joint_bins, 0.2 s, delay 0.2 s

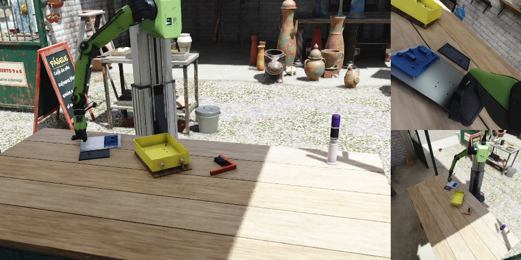R joints -45 43 57 11 65, 63 -550 771, -8 4 -100, 88 -46 -9, 7, tips 18 31 107, 18 61 108, 7 45 63, -10 43 56. Torso joints 876. Base. Camera 2016 -1245 1590, -75 55 -37, 60 80 -3

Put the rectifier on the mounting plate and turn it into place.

128 128 128 128 128 17 128 122 130 127 135 131 128 128 128 128 128 128 128 128 128 128
